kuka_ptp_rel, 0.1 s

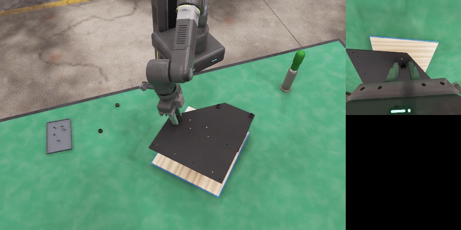R joints 40 37 77 16 64 -86, 461 -350 146, 18 15 -97, -63 77 0, 28. Torso joints 380. Camera 996 -699 1057, -49 31 -81, 53 85 0

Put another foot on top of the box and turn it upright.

PTP_REL {A1 -0.02, A2 0.22, A3 -0.09, A4 0.03, A5 -0.02, A6 -0.26}
